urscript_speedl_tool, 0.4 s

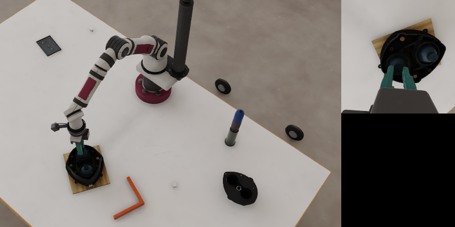R -259 1552 859, 0 100 -3, -11 -3 -99, 18. Camera 1655, 5 83 56, 100 -6 0

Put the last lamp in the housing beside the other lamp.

speedl(in_tool([0.000, 0.002, 0.005, 0.06, -0.01, 0.02]), a=5)
rq_move(253)
